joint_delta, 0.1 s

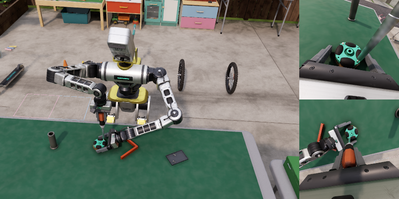R joints 114 30 -99 107 -69 87 -105, 388 -79 206, 0 0 -100, 0 -100 0, 30. L joints 68 27 -102 97 -72 10 -45, 411 -100 17, 11 -89 -44, -99 -12 0, 102. Torso joints 322. Base. Camera 1525 248 1286, -78 -4 -62, -9 99 5

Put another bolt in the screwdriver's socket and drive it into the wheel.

R501500501500501501500470 L500500500500500500500469
